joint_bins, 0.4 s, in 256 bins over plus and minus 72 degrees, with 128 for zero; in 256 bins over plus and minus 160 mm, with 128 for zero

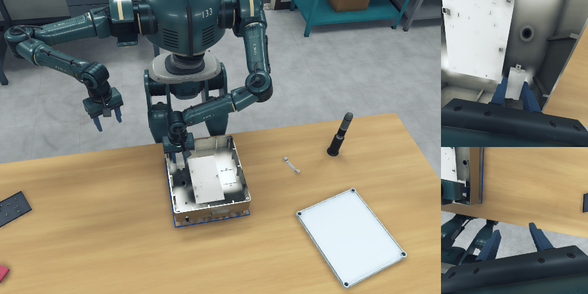R joints 86 79 -85 132 90 -91 27, 326 -305 1024, 0 0 -100, 42 -91 0, 60. L joints 73 -2 -108 82 75 -72 90, 366 -82 823, 0 1 -100, 1 -100 -1, 29. Torso joints 454. Base. Camera 1214 -144 1978, -60 15 -79, 20 98 4

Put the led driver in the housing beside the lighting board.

128 128 128 128 128 128 128 139 127 128 128 127 128 128 128 0 128 128 128 128
